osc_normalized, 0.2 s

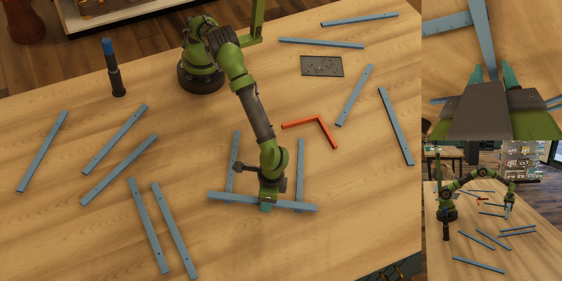R 532 -19 28, 0 0 -100, 85 -52 0, 44. Camera 1026 -385 1171, -53 22 -82, 38 92 -1

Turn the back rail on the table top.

[0.000, 0.000, 0.000, 0.000, 0.000, 0.000, 0.91]
